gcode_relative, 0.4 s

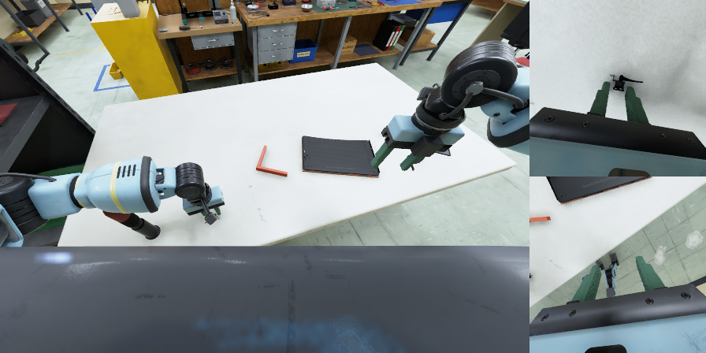R 419 -308 1022, 0 0 -100, -11 -99 0, 59. L 393 180 778, 0 -4 -100, -32 95 -4, 27. Base. Head 0 56. Camera 153 0 1362, 56 0 -83, 0 -100 0

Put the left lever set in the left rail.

T2 G91 G1 X0.0 Y0.0 Z0.0 A0.0 B0.0 C0.0 S21.0
